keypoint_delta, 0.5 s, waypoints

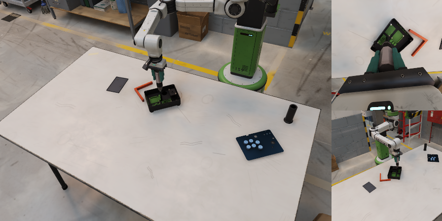R -124 915 1115, 0 100 0, -91 0 42, 33. Base. Camera 1897, -7 73 68, 100 9 0

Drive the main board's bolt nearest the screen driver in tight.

R500512500470500514530501486 B500500500
